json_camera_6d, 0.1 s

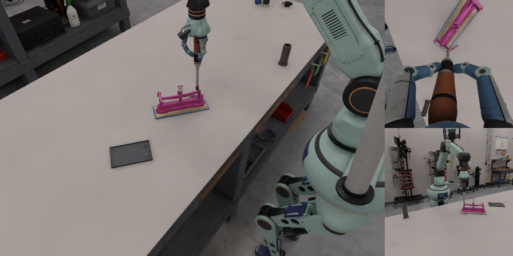R 18 -282 1105, 1 70 72, -40 -65 64, 22, tips 0 -25 144, 15 7 142, -15 7 142. Base. Camera 836, -1 -69 -73
{"arm": {"position": [0.018, -0.282, 1.105], "rotation": [-0.918, 0.293, -0.269, -0.397, -0.653, 0.645], "gripper": 0.022, "thumb": [0.000, -0.025, 0.144], "index": [0.015, 0.007, 0.142], "middle": [-0.015, 0.007, 0.142]}, "base": [0.000, 0.000, 0.000]}

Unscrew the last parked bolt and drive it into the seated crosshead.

{"arm": {"position": [0.017, -0.282, 1.103], "rotation": [-0.699, 0.523, -0.488, -0.715, -0.493, 0.495], "gripper": 0.007, "thumb": [-0.001, 0.004, 0.128], "index": [-0.003, -0.009, 0.128], "middle": [0.005, -0.012, 0.125]}, "base": [0.000, 0.000, 0.000]}
